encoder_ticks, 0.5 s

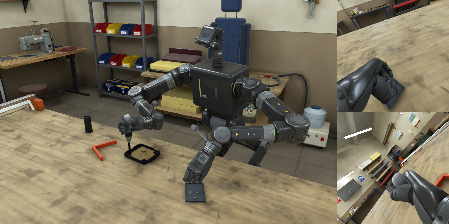R joints 77 28 -89 102 150 81 1, 645 -50 189, 84 54 5, 52 -83 17, 0, tips 36 65 102, 20 37 70, 5 35 70, -9 30 67, -21 29 66. L joints 73 66 -69 108 54 -55 73, 559 280 49, 10 -36 -93, -96 -29 1, 2, tips 17 -34 106, 18 -60 108, 6 -43 74, -10 -40 66, -22 -39 59. Torso joints 184. Base. Camera 1239 922 734, -62 -69 -39, -74 67 -2
2927,2363,1030,3209,3753,2965,2055,0,36,65,102,20,37,70,5,35,70,-9,30,67,-21,29,66,2873,2795,1258,3279,2661,1424,2882,2,17,-34,106,18,-60,108,6,-43,74,-10,-40,66,-22,-39,59,184,0,0,2048

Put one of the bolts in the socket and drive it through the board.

2915,2363,1022,3201,3737,2966,2071,0,34,73,97,20,45,54,5,42,55,-11,42,48,-23,41,48,2821,2872,1273,3285,2632,1465,2958,3,17,-34,106,18,-60,108,6,-43,74,-10,-40,66,-21,-39,59,183,0,0,2048
